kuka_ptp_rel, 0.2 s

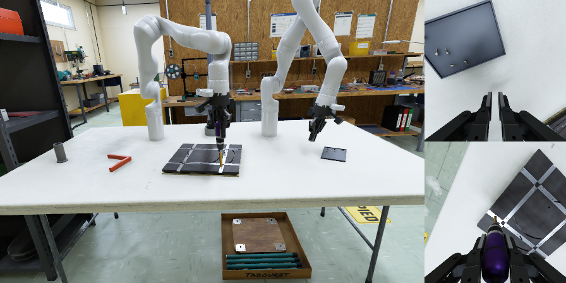R joints 20 52 -43 63 34 77 62, 523 43 175, 0 0 -100, -86 -51 0, 31. L joints -27 28 13 123 -27 41 20, 346 468 83, 1 -24 -97, 66 -73 18, 11. Camera 1373 41 430, -94 -3 -33, -2 100 -4

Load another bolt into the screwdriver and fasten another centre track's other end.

R: GRIP(21.1)
L: PTP_REL {A1 10.67, A2 0.68, A3 12.55, A4 1.64, A5 -4.73, A6 -2.92, A7 -6.85}
